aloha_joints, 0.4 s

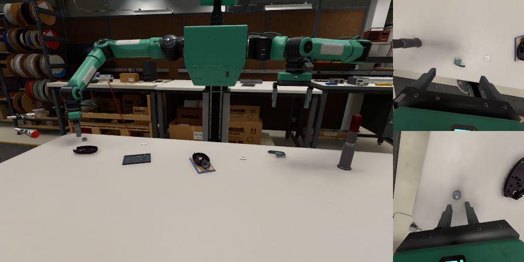R joints 35 91 -70 91 -90 56 -124, 391 -671 805, 0 0 -100, 83 56 0, 32. L joints 77 73 -79 129 -94 92 -124, 432 329 1002, 0 0 -100, 0 -100 0, 110. Torso joints 668. Base. Camera 1291 103 1170, -93 -16 -33, -17 99 0
[1.344, 1.266, -1.371, 2.253, -1.635, 1.598, -2.162, 1.00, 0.617, 1.590, -1.214, 1.591, -1.565, 0.972, -2.158, 0.29, 0.668, 0.000, 0.000, 0.000]

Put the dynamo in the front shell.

[1.344, 1.266, -1.371, 2.253, -1.635, 1.598, -2.162, 1.00, 0.591, 1.588, -1.235, 1.629, -1.595, 0.927, -2.100, 0.29, 0.668, 0.000, 0.000, 0.000]
